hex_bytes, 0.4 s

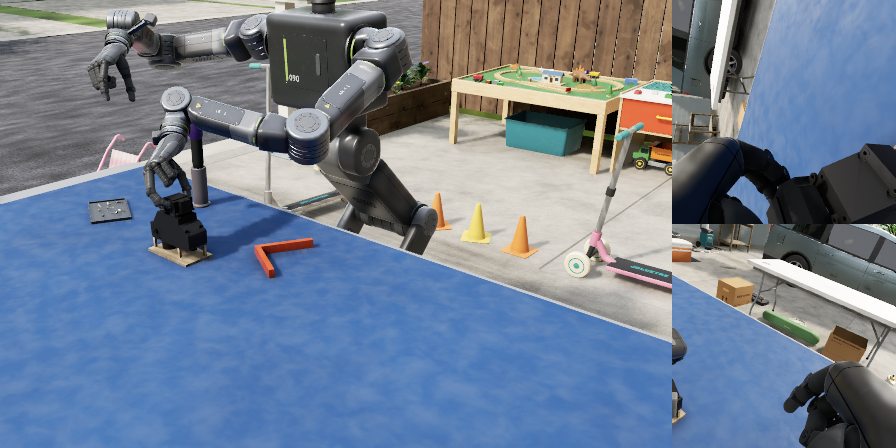R -523 369 1728, 25 91 -34, -44 -21 -88, 47, tips 15 4 124, 15 89 125, 6 43 74, -10 40 66, -21 39 59. L -345 535 1454, 44 82 -37, 65 0 76, 44, tips 15 -16 124, 24 -75 126, 7 -75 125, -11 -43 56, -22 -42 51. Base. Camera 1423, 0 38 93, 100 0 0

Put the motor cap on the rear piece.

8008008008008008008238008008008008008008008008008008008008008008008107FD816800800800B3B800800800800800800800800800800800800800800800800800800
